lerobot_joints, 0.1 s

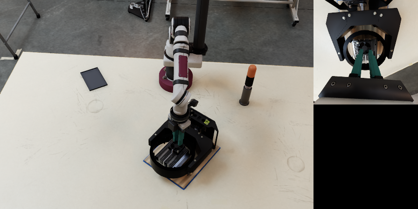R joints -4 43 74 -21 75 26, 487 30 148, -1 -1 -100, 69 73 -1, 16. Camera 1338 30 1267, -68 -6 -73, -9 100 0
{"j1.pos": -3.6, "j2.pos": 42.6, "j3.pos": 74.2, "j4.pos": -21.1, "j5.pos": 74.7, "j6.pos": 26.2, "grip.pos": 20}

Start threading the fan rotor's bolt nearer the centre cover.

{"j1.pos": -3.7, "j2.pos": 41.6, "j3.pos": 75.8, "j4.pos": -20.9, "j5.pos": 73.8, "j6.pos": 4.6, "grip.pos": 20}
